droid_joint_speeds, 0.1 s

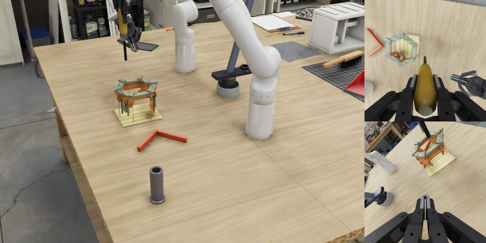R joints -73 46 -56 125 -19 50 87, 336 -268 183, -1 82 -57, 79 -34 -51, 2. L joints 50 38 -1 41 0 101 -57, 425 -107 370, 0 -1 -100, 12 -99 1, 30. Camera 864 1395 827, -36 -78 -51, -91 42 0

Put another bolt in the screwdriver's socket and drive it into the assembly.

[0.37, 0.60, -0.21, -0.21, 0.21, -0.33, 0.57, 1.00, 0.00, 0.00, 0.00, 0.00, 0.00, 0.00, 0.00, 1.00]
